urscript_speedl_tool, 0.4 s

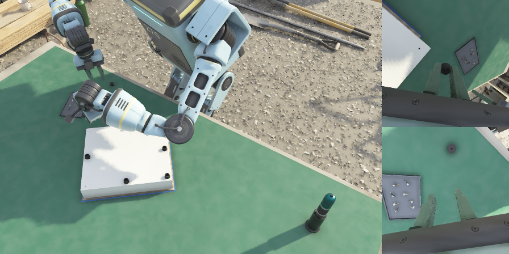R -397 955 1094, 18 98 -6, 96 -16 22, 36. L -396 932 864, -34 86 38, -57 -51 65, 17. Base. Camera 1819, 0 76 65, 100 0 0

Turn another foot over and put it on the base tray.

speedl(in_tool([0.072, 0.039, 0.049, 0.11, 0.63, 0.35]), a=5) # right
rq_move(173) # right
speedl(in_tool([0.019, -0.042, 0.006, 0.74, 0.01, 0.00]), a=5) # left
rq_move(255) # left
set_base([0.000, 0.000, 0.000])
